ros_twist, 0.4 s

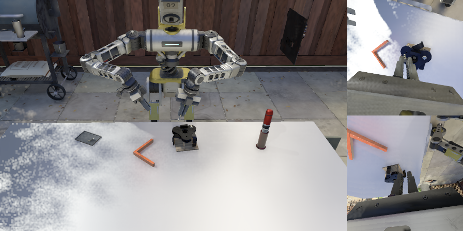R 449 -127 928, 0 51 -86, -100 -7 -4, 13. L 504 40 928, 0 -29 -96, -7 95 -29, 9. Base. Camera 1594 -27 1685, -82 2 -58, 2 100 1

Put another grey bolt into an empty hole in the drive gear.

right_twist: {linear: {x: 0.045, y: -0.208, z: -0.089}, angular: {x: -0.39, y: -0.07, z: 0.18}}
right_gripper: {position: 0.013}
left_twist: {linear: {x: 0.127, y: 0.046, z: -0.056}, angular: {x: 0.70, y: 0.02, z: 0.11}}
left_gripper: {position: 0.000}
cmd_vel: {linear: {x: 0.000, y: 0.000}, angular: {z: 0.000}}
